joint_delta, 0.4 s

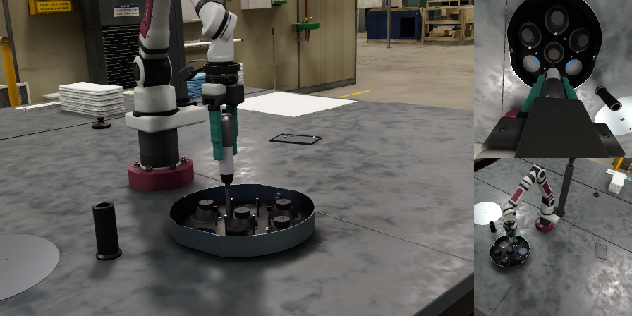R joints 12 21 109 -16 59 -39, 363 -77 158, 0 -1 -100, 21 -98 0, 35. Camera 1169 -741 435, -73 63 -27, 66 75 -5

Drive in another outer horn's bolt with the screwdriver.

R500500500500500500465
